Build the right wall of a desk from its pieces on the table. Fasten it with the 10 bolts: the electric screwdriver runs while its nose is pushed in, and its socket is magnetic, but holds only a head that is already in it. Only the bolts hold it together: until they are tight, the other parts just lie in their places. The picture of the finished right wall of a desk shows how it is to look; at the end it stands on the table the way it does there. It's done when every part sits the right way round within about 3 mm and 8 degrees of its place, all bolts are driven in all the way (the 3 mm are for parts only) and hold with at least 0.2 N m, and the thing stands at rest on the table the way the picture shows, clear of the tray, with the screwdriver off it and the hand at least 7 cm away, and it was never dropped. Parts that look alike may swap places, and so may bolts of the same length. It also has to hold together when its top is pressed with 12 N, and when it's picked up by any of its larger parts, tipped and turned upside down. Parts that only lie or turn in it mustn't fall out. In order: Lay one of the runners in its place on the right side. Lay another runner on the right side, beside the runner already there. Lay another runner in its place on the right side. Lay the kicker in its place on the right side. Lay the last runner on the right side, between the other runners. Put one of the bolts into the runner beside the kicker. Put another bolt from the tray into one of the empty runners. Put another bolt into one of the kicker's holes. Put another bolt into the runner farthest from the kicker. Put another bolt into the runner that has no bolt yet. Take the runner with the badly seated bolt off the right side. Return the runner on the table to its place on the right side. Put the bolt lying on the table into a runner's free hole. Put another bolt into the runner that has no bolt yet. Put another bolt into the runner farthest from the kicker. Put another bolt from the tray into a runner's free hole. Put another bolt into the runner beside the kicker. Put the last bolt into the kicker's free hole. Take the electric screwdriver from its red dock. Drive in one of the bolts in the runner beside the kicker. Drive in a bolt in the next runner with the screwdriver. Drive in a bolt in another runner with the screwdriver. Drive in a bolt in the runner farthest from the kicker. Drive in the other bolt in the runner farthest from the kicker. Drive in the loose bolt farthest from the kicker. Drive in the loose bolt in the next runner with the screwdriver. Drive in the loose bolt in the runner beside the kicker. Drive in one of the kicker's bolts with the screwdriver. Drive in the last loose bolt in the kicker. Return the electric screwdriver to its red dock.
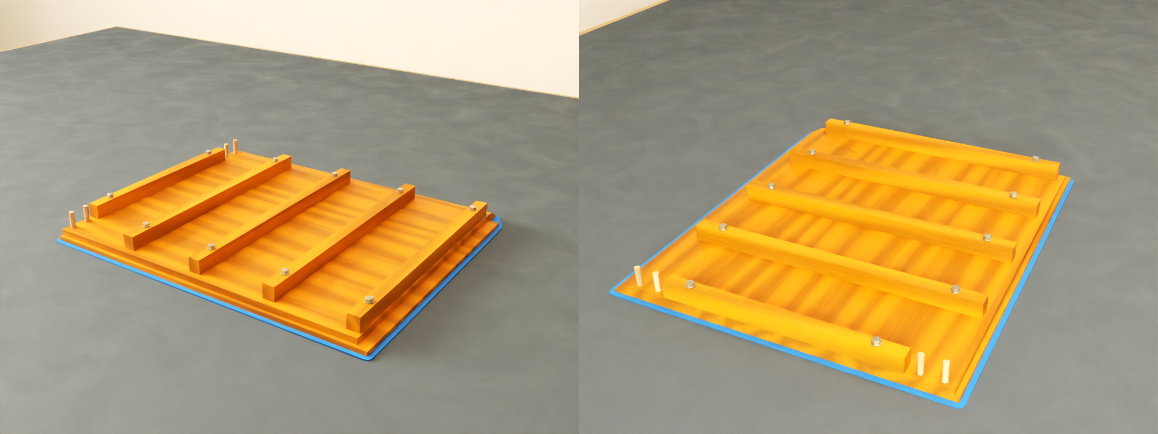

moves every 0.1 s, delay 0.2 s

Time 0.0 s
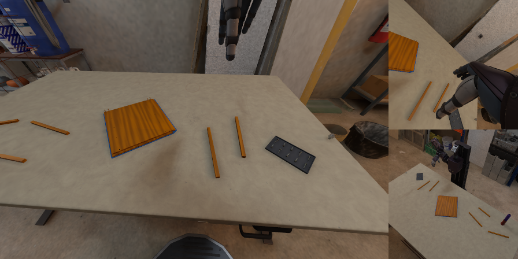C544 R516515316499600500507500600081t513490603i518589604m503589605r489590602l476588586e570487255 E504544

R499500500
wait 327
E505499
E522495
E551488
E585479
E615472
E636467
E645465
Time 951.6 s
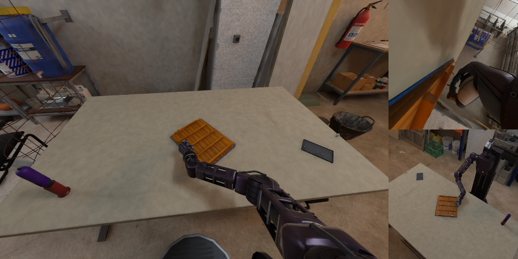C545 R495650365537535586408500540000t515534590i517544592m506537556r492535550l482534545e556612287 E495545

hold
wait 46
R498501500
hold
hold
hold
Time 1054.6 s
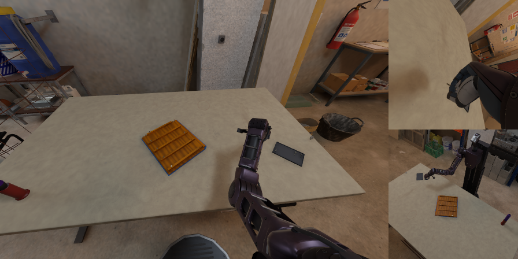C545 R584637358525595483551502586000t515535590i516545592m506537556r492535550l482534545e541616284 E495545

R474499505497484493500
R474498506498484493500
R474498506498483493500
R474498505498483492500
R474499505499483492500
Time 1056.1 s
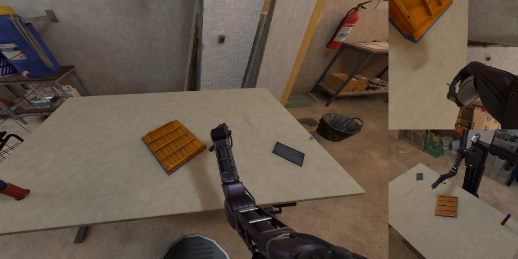C545 R541636370564572528457503590000t515535590i516545592m506537556r492535550l482534545e540622276 E495545

R474504503504483494500e525496504
R473504504504482494500e520495504
R473504504505483495500
R473503505506483495500
R473502504506482495500
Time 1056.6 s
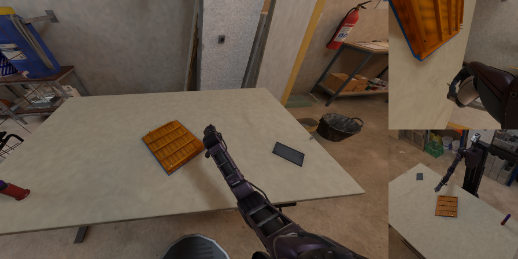C545 R528638373560562551433504574000t515535590i516545592m506537556r492535550l482534545e550620277 E495545

R474502503506482495500
R474503503506483496500
R473503503507483496500
R473503502507483497500
R474503502507483497500
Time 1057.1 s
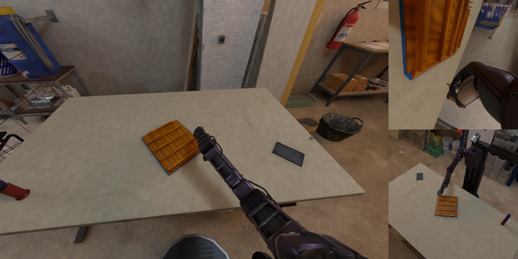C545 R512639376543548576412504547000t515535590i516545592m506537556r492535550l482534545e552619279 E495545

R477503503507484497500
R481504502505487498500
R485505501504490499500
R491505500503494500500
R495503500502497500500
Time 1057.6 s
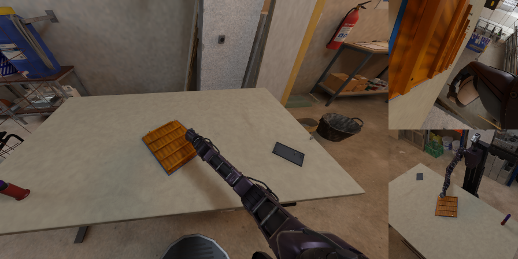C545 R501641378525538589403505525000t515535590i516544592m506537556r492535550l482534545e553616282 E495545

hold
R499500500500499500500
hold
hold
hold
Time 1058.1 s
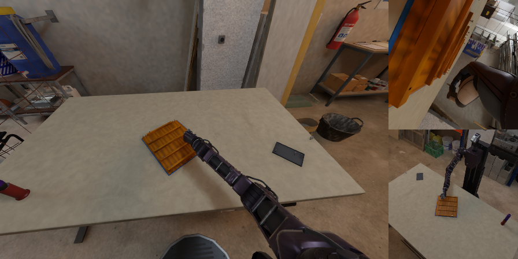C545 R499642379521536591402504520000t515535590i516544592m506537556r492535550l482534545e553616282 E495545

Rt500502498
hold
hold
Ri500498499
hold
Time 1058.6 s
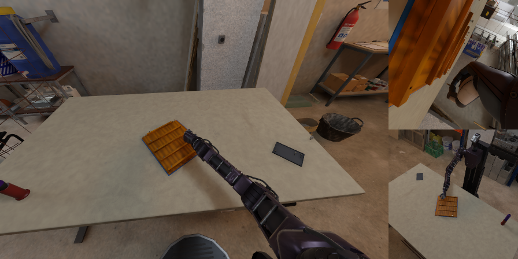C545 R499642379521536591402504520000t515535590i516544592m506537556r492535550l482534545e553616282 E495545

hold
hold
hold
hold
hold
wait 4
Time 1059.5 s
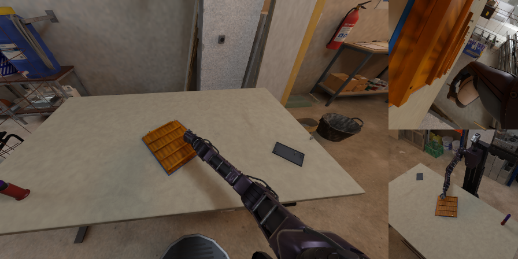C545 R499642379521536591402504520000t515535590i516544592m506537556r492535550l482534545e553616282 E495545

hold
Rt500502499
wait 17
Ri501498498
hold
Rt501502500
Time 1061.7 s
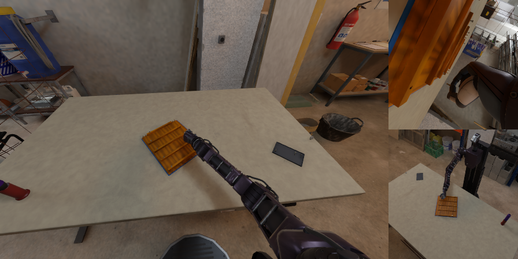C545 R499642379521536591402504520000t515535590i516544591m506537556r492535550l482534545e553616282 E495545

hold
hold
Ri500498499
hold
Rt500502499
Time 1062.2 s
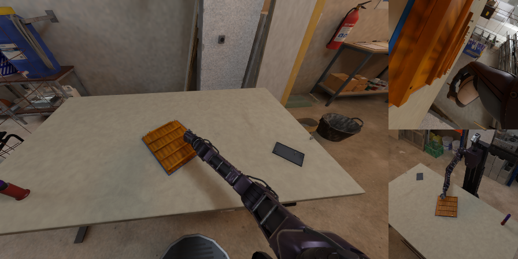C545 R499642379521536591402504520000t515536590i517544591m506537556r492535550l482534545e553616282 E495545

hold
hold
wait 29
R499498498
R499496496499500500500
R499494493496500500500
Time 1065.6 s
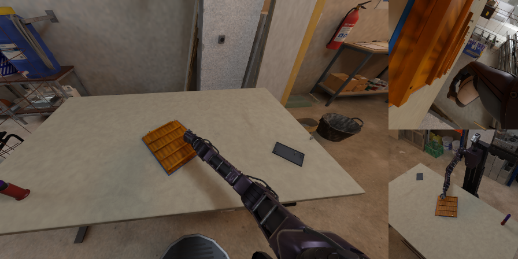C545 R499642379521536591402504520000t515536590i516544591m506537556r492535550l482534545e553616282 E495545

R499492490493501501500
R500492485490501502500
R500493479486500502500
R500494473483500502500
R500495470481500502500
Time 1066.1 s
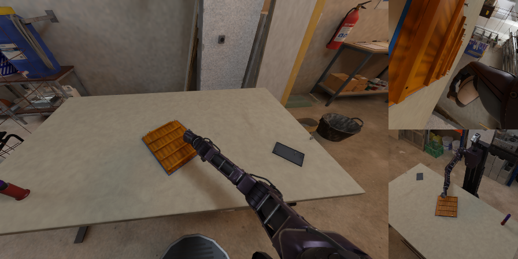C545 R499640373520548585402505521000t515536590i516544591m506537556r492535550l482534545e560614283 E495545

R500496470480501503500
R500496472480501503500
R500496475481501503500
R499497478481501503500
R498498481480501503500
